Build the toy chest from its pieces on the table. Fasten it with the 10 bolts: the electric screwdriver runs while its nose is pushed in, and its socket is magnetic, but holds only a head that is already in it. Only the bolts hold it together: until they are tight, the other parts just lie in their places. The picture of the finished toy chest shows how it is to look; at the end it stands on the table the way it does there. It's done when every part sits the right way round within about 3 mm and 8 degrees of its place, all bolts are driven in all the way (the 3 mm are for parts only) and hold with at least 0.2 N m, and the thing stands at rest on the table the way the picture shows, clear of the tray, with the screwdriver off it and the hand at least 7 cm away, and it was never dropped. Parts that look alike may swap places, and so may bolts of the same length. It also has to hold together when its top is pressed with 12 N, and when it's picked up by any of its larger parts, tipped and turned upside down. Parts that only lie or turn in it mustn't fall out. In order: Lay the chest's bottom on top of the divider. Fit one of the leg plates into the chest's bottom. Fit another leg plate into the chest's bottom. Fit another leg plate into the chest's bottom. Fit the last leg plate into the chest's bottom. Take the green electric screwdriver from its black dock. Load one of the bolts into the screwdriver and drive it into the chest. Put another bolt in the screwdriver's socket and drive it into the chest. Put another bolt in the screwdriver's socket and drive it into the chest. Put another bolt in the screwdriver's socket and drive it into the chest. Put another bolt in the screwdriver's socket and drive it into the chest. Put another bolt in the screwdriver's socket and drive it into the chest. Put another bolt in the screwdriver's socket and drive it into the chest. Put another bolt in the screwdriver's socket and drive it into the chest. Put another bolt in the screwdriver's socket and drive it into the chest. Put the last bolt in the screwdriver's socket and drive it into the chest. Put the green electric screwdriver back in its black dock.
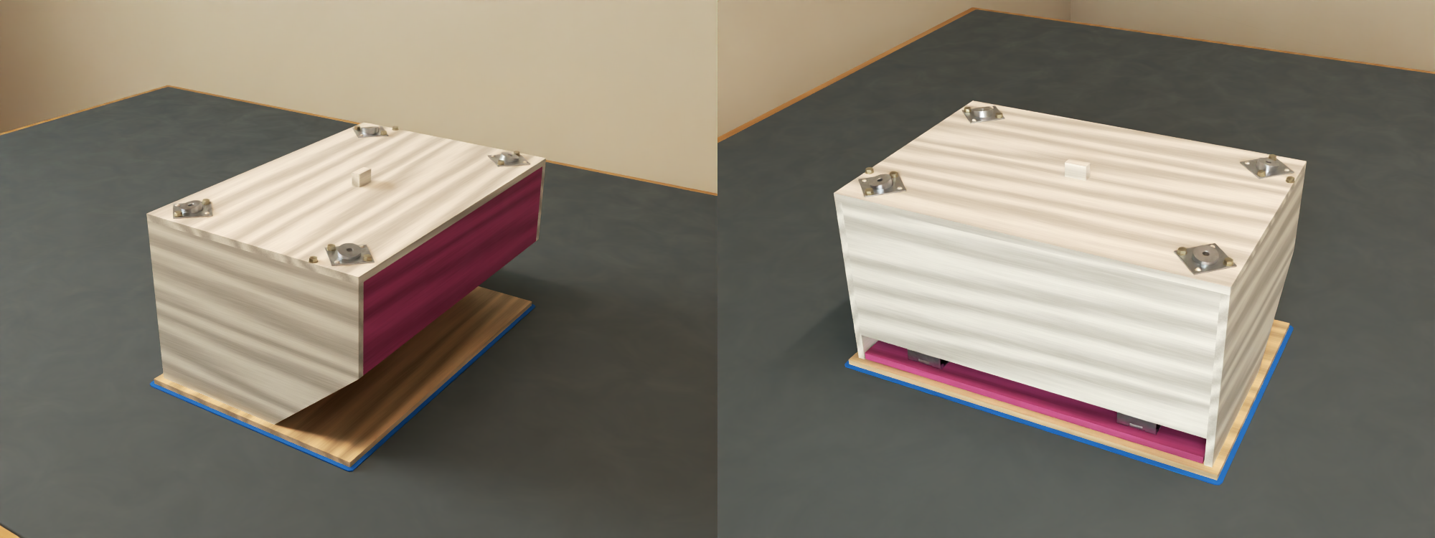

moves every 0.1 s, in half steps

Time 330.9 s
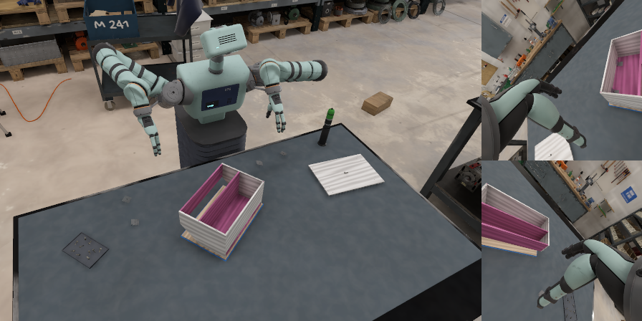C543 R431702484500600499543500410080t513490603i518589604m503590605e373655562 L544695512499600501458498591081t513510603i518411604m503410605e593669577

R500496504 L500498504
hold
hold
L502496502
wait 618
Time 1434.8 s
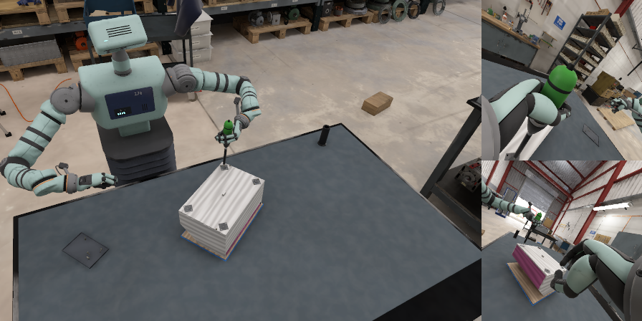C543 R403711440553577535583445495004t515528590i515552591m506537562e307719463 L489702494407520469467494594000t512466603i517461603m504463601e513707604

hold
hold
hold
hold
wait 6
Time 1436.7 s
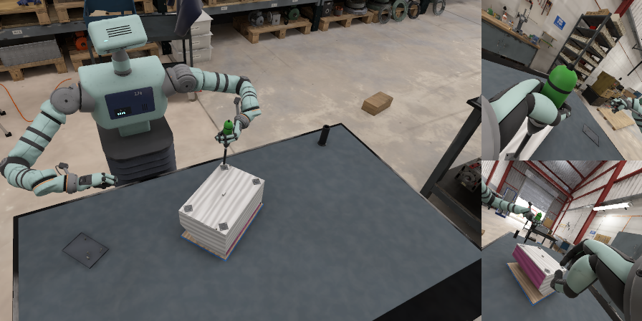C543 R403711440553577535583445495004t515528590i515552591m506537562e307719463 L489702494407520469467494594000t512466603i517461603m504463601e513707604

hold
hold
hold
hold
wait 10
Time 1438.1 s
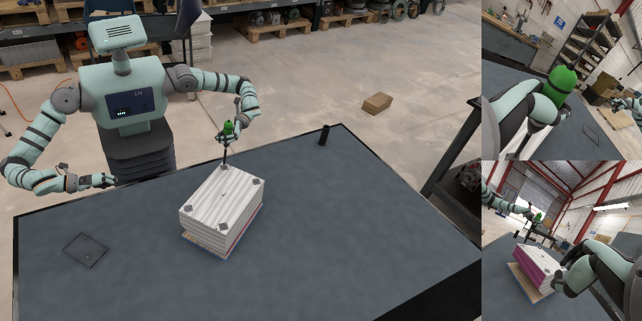C543 R403711440553577535583445495004t515528590i515552591m506537562e307719463 L489702494407520469467494594000t512466603i517461603m504463601e513707604

hold
hold
hold
hold
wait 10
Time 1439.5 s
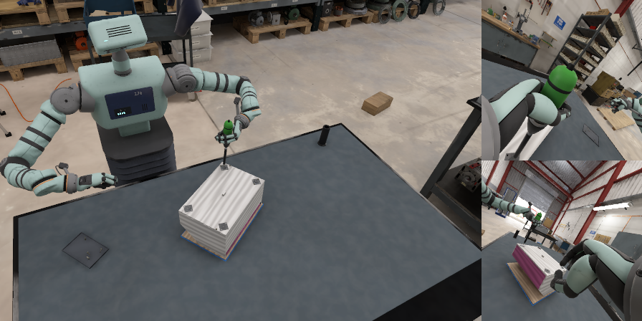C543 R403711440553577535583445495004t515528590i515552591m506537562e307719463 L489702494407520469467494594000t512466603i517461603m504463601e513707604

hold
hold
hold
hold
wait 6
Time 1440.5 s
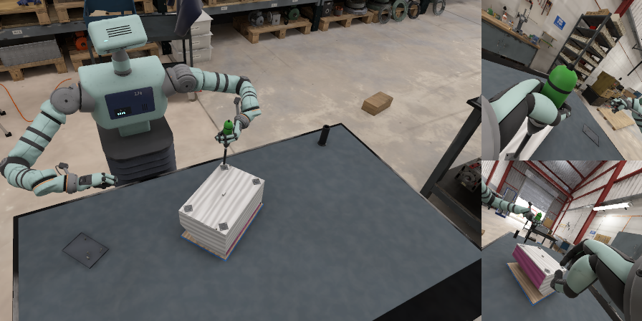C543 R403711440553577535583445495004t515528590i515552591m506537562e307719463 L489702494407520469467494594000t512466603i517461603m504463601e513707604

hold
hold
hold
hold
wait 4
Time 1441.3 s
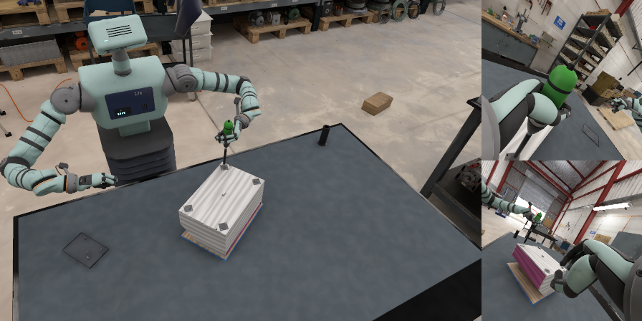C543 R403711440553577535583445495004t515528590i515552591m506537562e307719463 L489702494407520469467494594000t512466603i517461603m504463601e513707604

hold
hold
hold
hold
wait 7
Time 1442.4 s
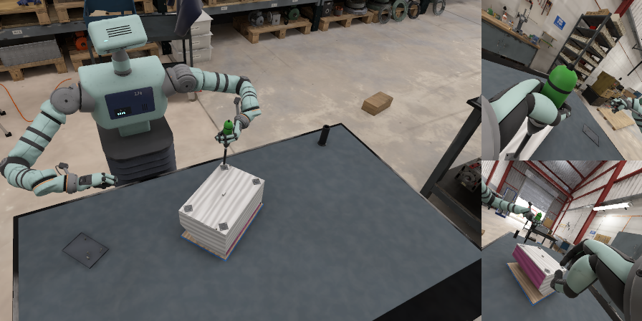C543 R403711440553577535583445495004t515528590i515552591m506537562e307719463 L489702494407520469467494594000t512466603i517461603m504463601e513707604

hold
hold
hold
hold
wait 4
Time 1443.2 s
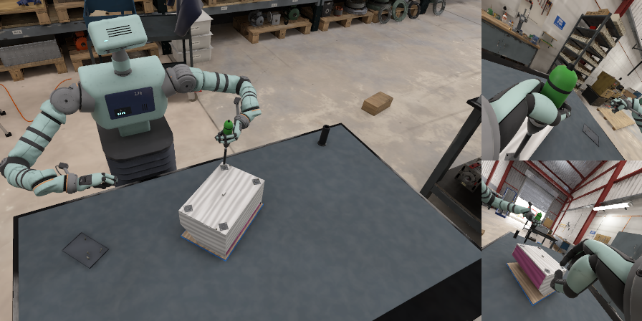C543 R403711440553577535583445495004t515528590i515552591m506537562e307719463 L489702494407520469467494594000t512466603i517461603m504463601e513707604

hold
hold
hold
hold
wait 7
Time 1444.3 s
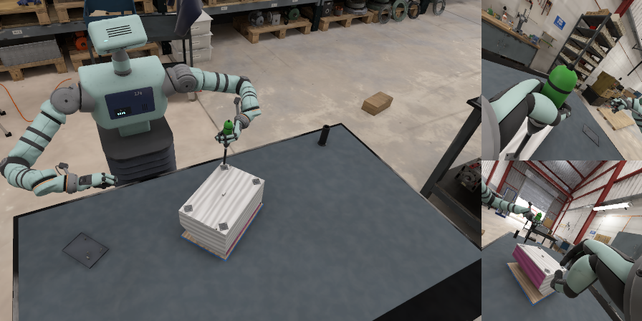C543 R403711440553577535583445495004t515528590i515552591m506537562e307719463 L489702494407520469467494594000t512466603i517461603m504463601e513707604

Li498518489
hold
hold
hold
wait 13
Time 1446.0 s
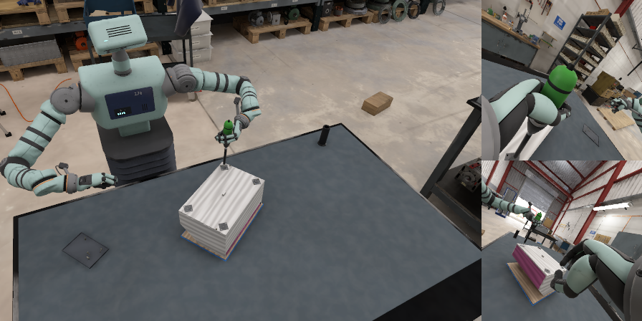C543 R403711440553577535583445495004t515528590i515552591m506537562e307719463 L489702494407520469467494594000t512466603i517461603m504463601e513707604

hold
hold
hold
hold
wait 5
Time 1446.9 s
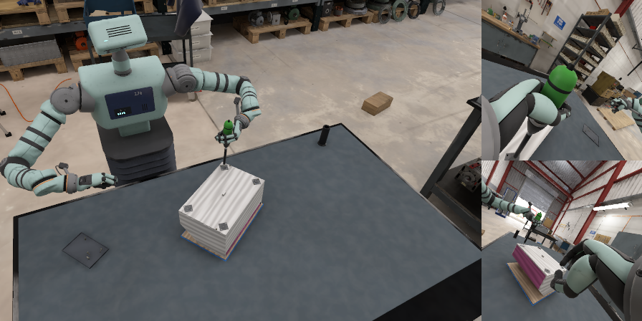C543 R403711440553577535583445495004t515528590i515552591m506537562e307719463 L489702494407520469467494594000t512466603i517461603m504463601e513707604

hold
hold
hold
hold
hold
hold
hold
Lt508479490
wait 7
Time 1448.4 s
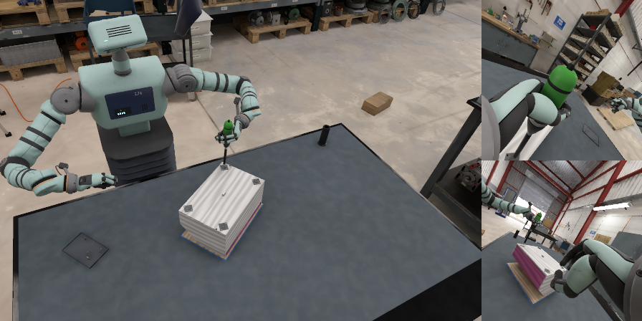C543 R403711440553577535583445495004t515528590i515552591m506537562e307719463 L489702494407520469467494594000t512465602i517461603m504463601e513707604

hold
hold
hold
hold
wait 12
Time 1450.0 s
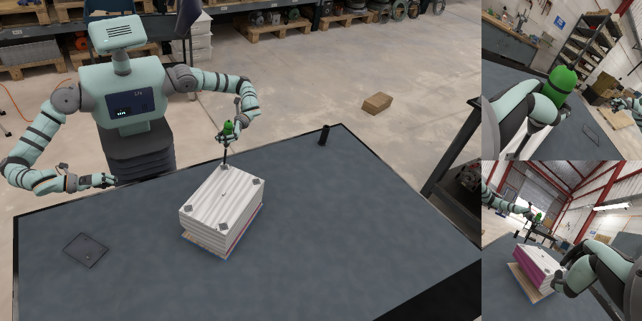C543 R403711440553577535583445495004t515528590i515552591m506537562e307719463 L489702494407520469467494594000t512465602i517461603m504463601e513707604

hold
hold
Lt509480491
hold
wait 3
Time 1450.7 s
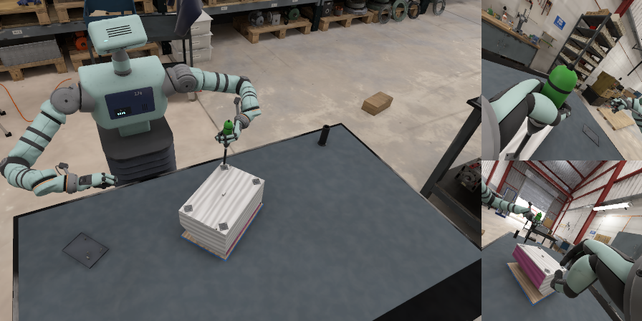C543 R403711440553577535583445495004t515528590i515552591m506537562e307719463 L489702494407520469467494594000t513465603i517461603m504463601e513707604

hold
hold
hold
hold
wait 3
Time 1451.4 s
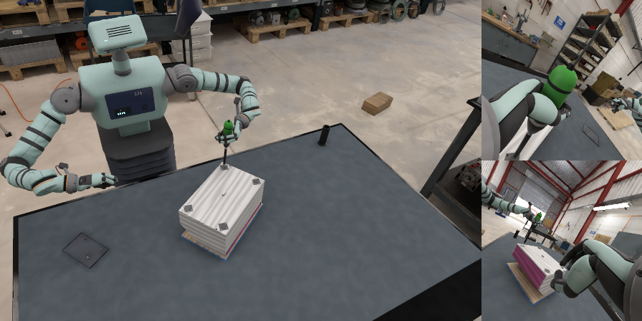C543 R403711440553577535583445495004t515528590i515552591m506537562e307719463 L489702494407520469467494594000t513465603i517461603m504463601e513707604

hold
hold
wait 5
L498496502500500498500
L498496502500500496500
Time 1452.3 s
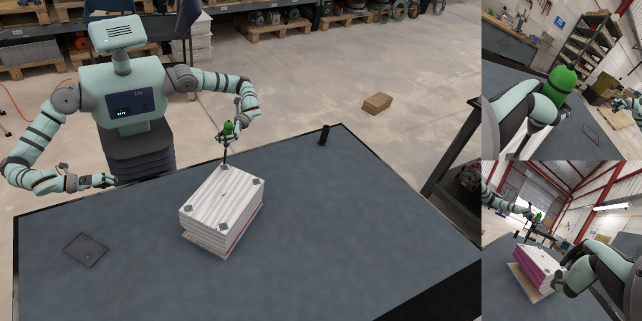C543 R403711440553577535583445495004t515528590i515552591m506537562e307719463 L489702494407521469467494594000t513465603i517461603m504463601e513707604

L496496502500500492500
L496496502502500490500
L496496502502500492500
L496496500
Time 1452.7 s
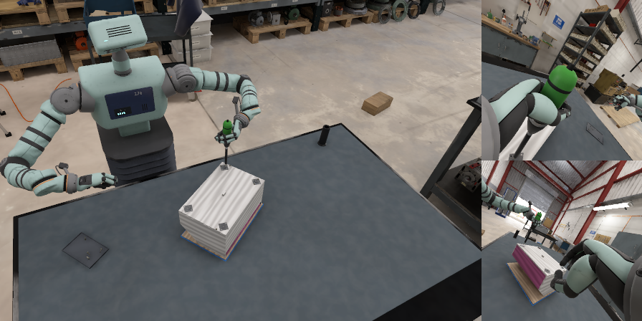C543 R403711440553577535583445495004t515528590i515552591m506537562e307719463 L488703494409526469467495594000t513465603i517461603m504463601e514705604

L498496500500500498500
hold
L498496502500500498500
hold
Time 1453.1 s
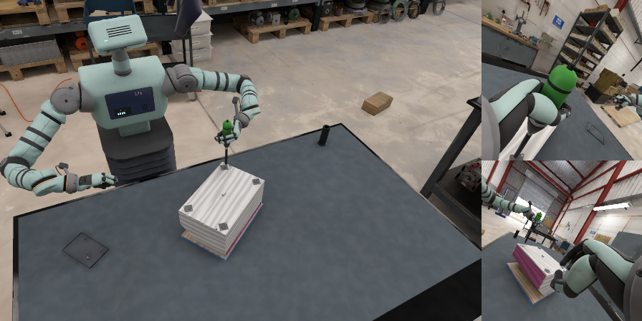C543 R403711440553577535583445495004t515528590i515552591m506537562e307719463 L488703494409526469467496594000t513465603i517461603m504463601e514705603

hold
hold
hold
hold
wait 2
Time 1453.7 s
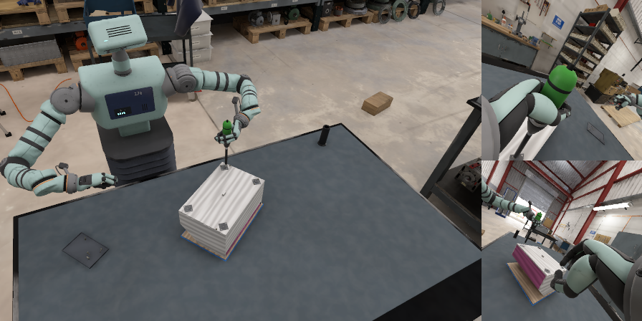C543 R403711440553577535583445495004t515528590i515552591m506537562e307719463 L488703494409526469466496594000t513465603i517461603m504463601e514705603

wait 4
Lt508480491
hold
hold
hold
